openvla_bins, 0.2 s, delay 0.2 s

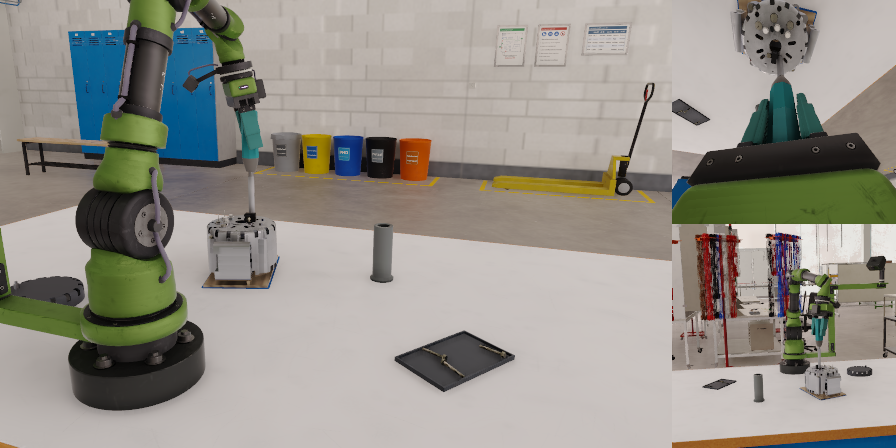R -168 -166 1033, 19 93 33, -34 -25 91, 36. Camera 383, 1 -97 -26

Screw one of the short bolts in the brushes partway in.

128 128 128 128 128 128 70
